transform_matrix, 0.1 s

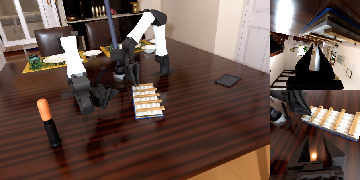R 326 -129 99, -31 81 -50, 94 34 -3, 45. L 248 18 58, 86 3 -51, -4 100 -1, 14. Camera 1188 -324 542, -84 29 -46, 36 93 -7
right matrix: -0.145 0.941 -0.307 0.326 0.474 0.339 0.813 -0.129 0.868 -0.028 -0.495 0.099; gripper: 0.045
left matrix: -0.508 -0.042 0.860 0.248 -0.030 0.999 0.031 0.018 -0.861 -0.010 -0.509 0.058; gripper: 0.014

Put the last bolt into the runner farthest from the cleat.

left matrix: -0.516 -0.084 0.853 0.260 -0.030 0.996 0.080 0.038 -0.856 0.016 -0.516 0.073
